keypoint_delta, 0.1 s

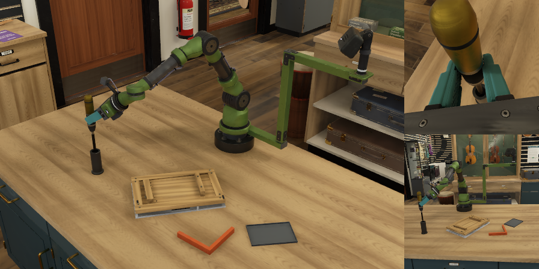R -397 813 1531, -79 57 22, 27 0 96, 31. Camera 1051, 0 50 87, 100 0 0

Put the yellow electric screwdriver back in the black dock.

R501517499507500530491500471
